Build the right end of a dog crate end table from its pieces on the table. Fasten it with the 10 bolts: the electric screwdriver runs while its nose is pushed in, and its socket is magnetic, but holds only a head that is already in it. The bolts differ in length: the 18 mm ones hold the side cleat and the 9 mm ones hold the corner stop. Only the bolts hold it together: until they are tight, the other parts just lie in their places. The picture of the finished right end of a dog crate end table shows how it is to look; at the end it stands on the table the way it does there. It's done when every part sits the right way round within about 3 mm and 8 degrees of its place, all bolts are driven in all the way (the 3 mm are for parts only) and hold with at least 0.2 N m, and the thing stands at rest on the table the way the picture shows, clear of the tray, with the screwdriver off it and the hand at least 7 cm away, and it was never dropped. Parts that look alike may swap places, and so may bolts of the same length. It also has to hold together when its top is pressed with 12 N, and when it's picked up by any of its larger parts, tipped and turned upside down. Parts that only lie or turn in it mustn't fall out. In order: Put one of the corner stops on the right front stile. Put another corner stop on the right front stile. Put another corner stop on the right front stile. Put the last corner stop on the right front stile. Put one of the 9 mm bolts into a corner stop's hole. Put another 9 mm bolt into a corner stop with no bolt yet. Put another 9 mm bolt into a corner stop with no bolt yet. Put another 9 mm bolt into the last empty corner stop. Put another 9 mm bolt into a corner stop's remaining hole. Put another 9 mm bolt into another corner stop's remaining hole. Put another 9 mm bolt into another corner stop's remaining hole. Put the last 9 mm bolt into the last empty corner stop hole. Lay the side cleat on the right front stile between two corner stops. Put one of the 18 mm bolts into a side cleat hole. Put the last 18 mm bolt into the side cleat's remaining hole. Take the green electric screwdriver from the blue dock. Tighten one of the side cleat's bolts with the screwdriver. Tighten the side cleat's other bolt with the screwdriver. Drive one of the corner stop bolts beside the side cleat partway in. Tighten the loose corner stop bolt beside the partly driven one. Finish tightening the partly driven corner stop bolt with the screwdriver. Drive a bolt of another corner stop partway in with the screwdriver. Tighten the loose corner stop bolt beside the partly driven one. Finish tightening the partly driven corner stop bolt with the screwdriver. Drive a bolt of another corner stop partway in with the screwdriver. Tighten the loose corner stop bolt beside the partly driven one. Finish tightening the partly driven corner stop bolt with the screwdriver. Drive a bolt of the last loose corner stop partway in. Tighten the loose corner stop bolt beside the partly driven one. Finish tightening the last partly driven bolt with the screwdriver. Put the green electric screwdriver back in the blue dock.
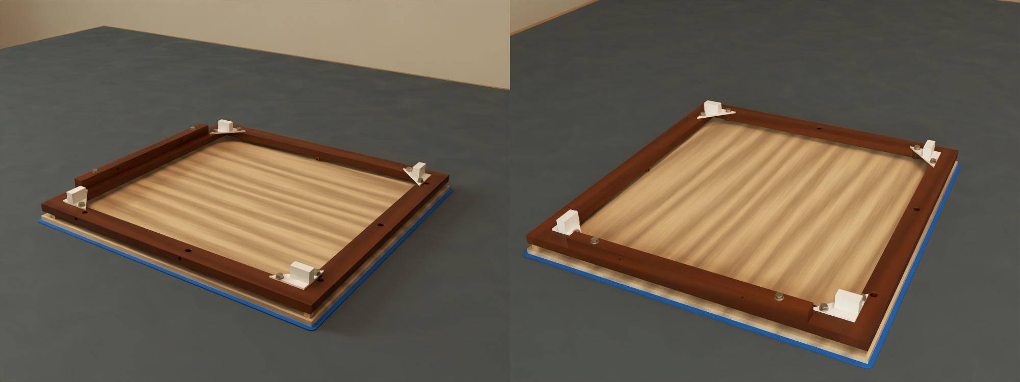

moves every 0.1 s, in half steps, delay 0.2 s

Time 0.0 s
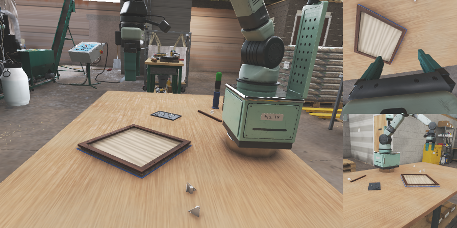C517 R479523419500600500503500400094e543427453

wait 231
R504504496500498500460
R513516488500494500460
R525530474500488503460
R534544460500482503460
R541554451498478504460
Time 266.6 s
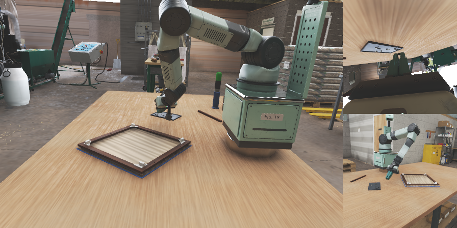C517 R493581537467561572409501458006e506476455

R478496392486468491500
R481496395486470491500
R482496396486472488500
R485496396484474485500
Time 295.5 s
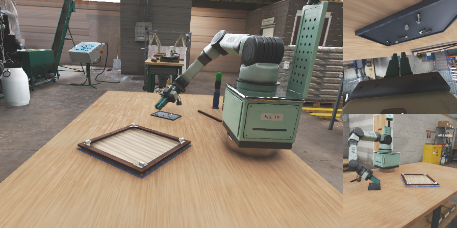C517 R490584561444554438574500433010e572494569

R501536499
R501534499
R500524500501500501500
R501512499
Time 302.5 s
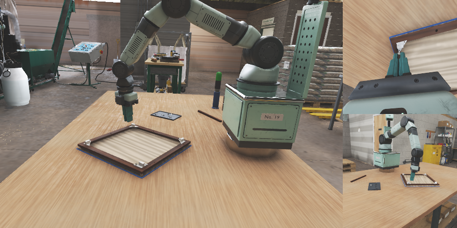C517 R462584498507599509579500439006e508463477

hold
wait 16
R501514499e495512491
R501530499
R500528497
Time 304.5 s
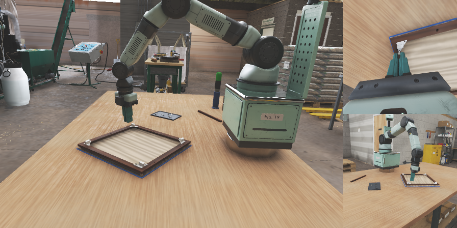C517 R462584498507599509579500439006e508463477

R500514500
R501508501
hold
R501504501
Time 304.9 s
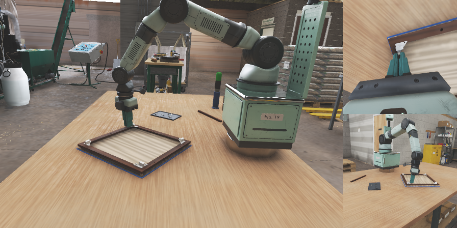C517 R462589498507599509579500439006e506467476

hold
R501506504
hold
hold
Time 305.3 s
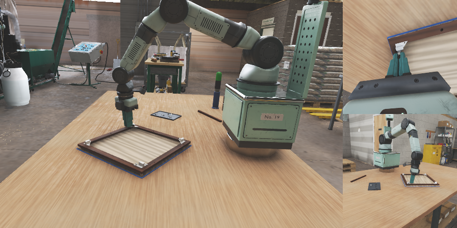C517 R462589498507599509579500439006e506467476

hold
hold
hold
hold
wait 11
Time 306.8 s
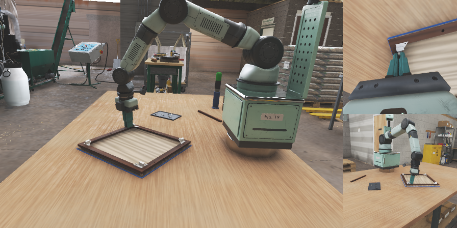C517 R462590499507599509579500439006e506467477

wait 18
R500500500503500497500
R500502500509500495500
R501502499512500492500
R500502500512500492500
R500502500512500492500
R499502499510500493500
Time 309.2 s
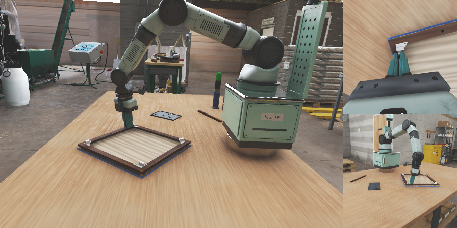C517 R462590499511598514579500439006e505469473

R499500499
R501500499501500499500
hold
R500500500
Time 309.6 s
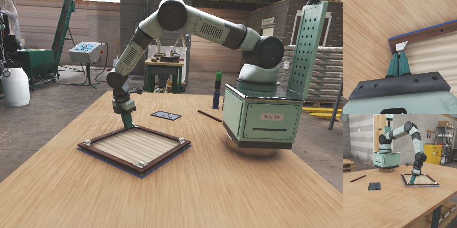C517 R462590498515597521579500439006e505473468

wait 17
R500500503
hold
hold
hold
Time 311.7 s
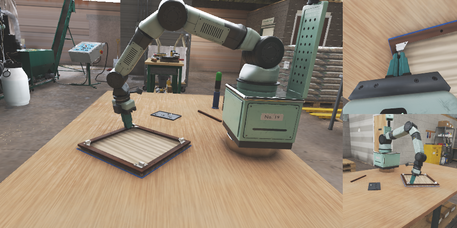C517 R462590499515597521579500439006e505473468

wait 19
R500500500499500499514
R500500500499500499505
R500500500500500500500
hold
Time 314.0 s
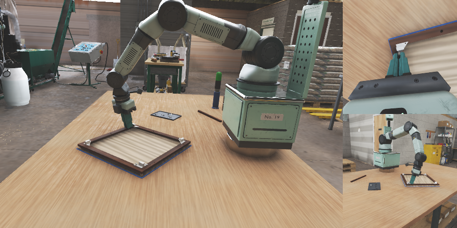C517 R462590499516597520579500439006e505473469

hold
hold
R499498501
R499492501
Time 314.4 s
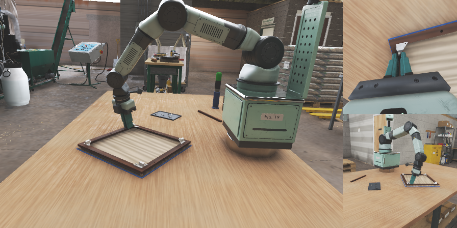C517 R462590499516597520579500439011e505473469

R499484499500500500505
R497476497
R496474496
R497484497500500500497
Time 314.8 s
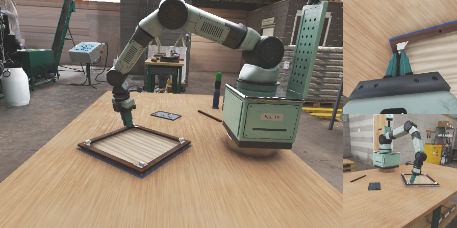C517 R462588498516597520579500439015e505471469

hold
hold
hold
hold
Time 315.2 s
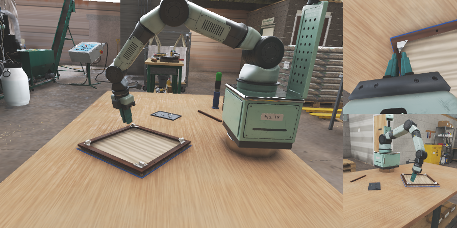C517 R461585498516597520579500439013e506469468

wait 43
R505494506499500501500
R509484513496498504497
R517484530487496509507
R525492545480492513500
R533498556477492516500
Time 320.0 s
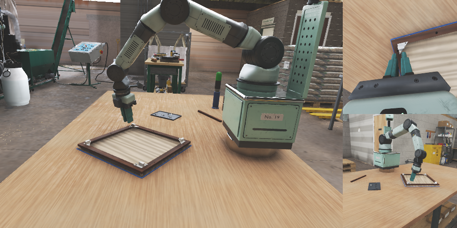C517 R462583499514597519580500440013e507466470

R536500565473490517500
R539498568471490519500
R540496561471490519500
R540496564470490517500
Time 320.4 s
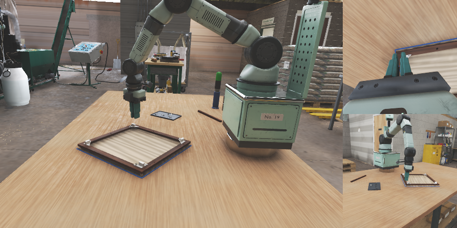C517 R469582511502600503584500445010e511457492

R537496564470490517500
R539496565471490516500
R540496567470490517500
R542496562468490516500e583536606
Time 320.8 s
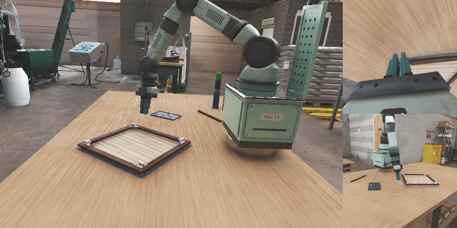C517 R477582525489598481588500452010e525455524

R544494568468490516500
R542492562468488513500
R544494565468490513500
R542494565468490513500
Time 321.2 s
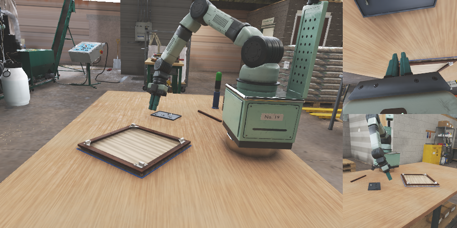C517 R486580539480589458591501459010e543462547

R544494568467490512500
R543494564469490510500
R543494564469490510500
R538498555471490510500
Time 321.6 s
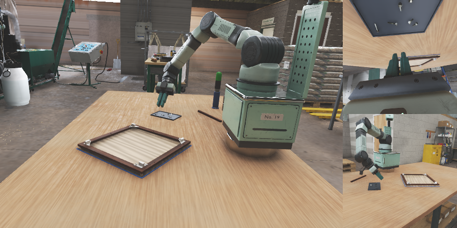C517 R495578553477574437594500466010e556475561

R534508545474492508500
R522526529481494504500
R509540513
R503534503
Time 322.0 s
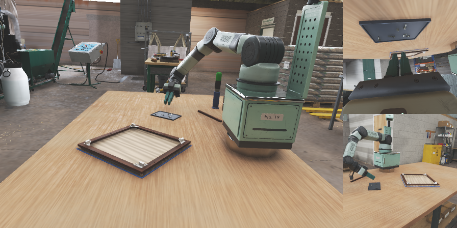C517 R504578566477557421596501472010e562493566

R500514500500500500500
hold
R500500500
hold
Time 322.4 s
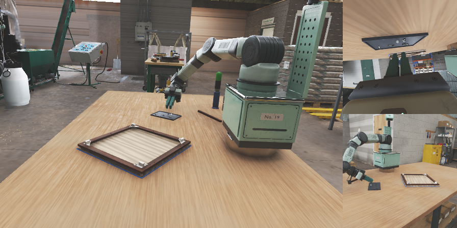C517 R505584568478554419597501474010e561503566

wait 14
R499508499
R499526499
R499540499
R499538499
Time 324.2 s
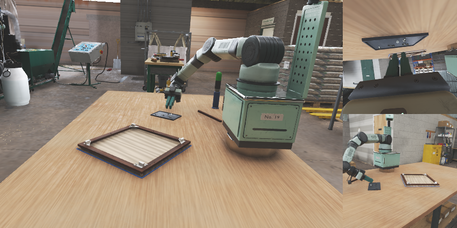C517 R505584568477554419596501474010e561503566

R499526499
R500514500
R500504500
hold
